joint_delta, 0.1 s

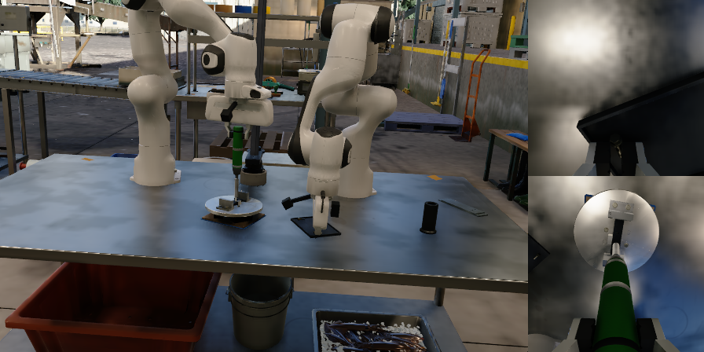R joints 80 -8 -34 139 -8 49 67, 388 -19 1017, 1 -1 -100, -26 -97 1, 30. L joints 12 25 4 143 1 11 103, 496 228 780, 0 -3 -100, -100 2 0, 8. Camera 1883 149 1309, -96 -6 -27, -7 100 4

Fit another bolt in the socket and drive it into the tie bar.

R500500500500500500500470 L504480501509502510503492
